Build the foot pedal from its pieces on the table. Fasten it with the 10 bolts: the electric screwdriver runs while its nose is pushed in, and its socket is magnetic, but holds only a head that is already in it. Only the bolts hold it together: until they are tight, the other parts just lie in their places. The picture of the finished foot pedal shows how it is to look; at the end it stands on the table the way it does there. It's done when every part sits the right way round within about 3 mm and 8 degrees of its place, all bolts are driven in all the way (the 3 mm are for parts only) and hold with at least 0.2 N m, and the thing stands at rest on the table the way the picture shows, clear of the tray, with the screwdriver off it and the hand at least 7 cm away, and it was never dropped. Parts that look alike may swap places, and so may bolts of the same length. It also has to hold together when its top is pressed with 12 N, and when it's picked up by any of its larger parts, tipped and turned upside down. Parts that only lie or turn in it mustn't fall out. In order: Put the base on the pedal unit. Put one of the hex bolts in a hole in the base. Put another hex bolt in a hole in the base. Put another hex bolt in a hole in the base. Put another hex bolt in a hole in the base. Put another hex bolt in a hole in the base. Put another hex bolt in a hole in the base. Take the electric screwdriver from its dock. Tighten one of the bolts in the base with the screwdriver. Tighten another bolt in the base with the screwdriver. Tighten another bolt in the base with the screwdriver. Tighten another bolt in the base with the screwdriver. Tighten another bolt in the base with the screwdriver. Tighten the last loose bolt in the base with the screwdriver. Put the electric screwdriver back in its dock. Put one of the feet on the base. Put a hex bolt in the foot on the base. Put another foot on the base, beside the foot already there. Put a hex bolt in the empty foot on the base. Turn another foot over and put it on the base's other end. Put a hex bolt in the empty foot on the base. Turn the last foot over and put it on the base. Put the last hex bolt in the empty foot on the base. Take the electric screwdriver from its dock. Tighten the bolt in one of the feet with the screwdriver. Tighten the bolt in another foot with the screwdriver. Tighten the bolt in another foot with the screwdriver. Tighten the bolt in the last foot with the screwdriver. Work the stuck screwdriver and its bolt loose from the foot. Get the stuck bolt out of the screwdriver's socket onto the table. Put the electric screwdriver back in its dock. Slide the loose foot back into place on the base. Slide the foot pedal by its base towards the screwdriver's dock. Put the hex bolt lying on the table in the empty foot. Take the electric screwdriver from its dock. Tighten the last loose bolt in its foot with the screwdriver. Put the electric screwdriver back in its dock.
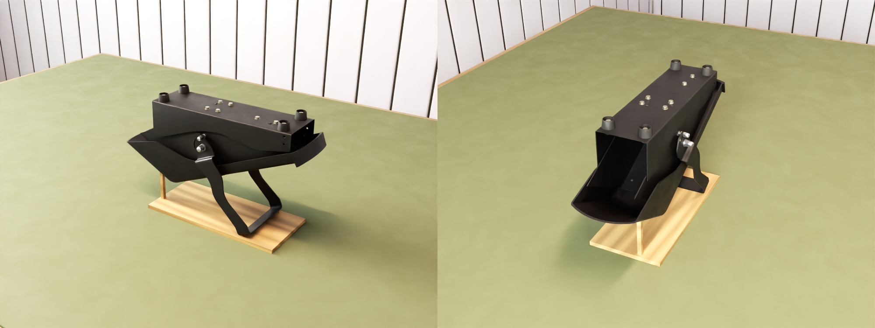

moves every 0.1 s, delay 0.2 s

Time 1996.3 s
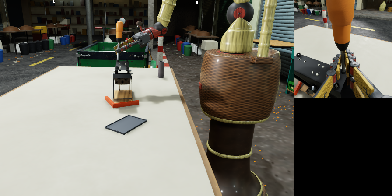C518 R462540577419540458453497588009e560418592

hold
hold
hold
hold
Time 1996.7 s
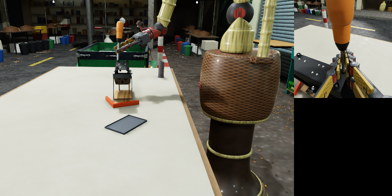C518 R462540577418540458453497588009e560418592

hold
hold
hold
hold
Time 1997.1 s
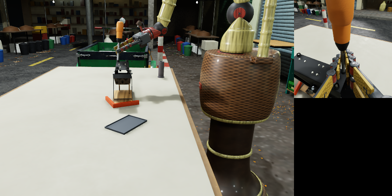C518 R462540577418540458453497588009e560418592

R501498499500500500495
hold
hold
hold
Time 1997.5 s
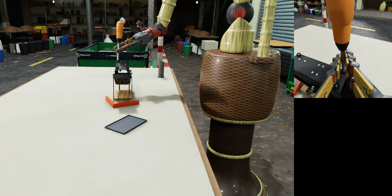C518 R462540577418540458453497588009e560418592

hold
hold
hold
hold
